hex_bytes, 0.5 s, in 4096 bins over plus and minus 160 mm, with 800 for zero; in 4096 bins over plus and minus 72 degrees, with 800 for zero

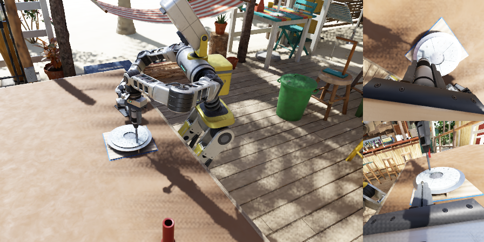R -237 791 1249, 41 12 -91, -91 0 -41, 2. L -183 701 1049, 0 100 0, -81 1 58, 33. Base. Camera 873, 2 55 83, 100 -4 0

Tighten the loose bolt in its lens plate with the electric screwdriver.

800800800800800800FEF8008007C5800800800CA0800800800
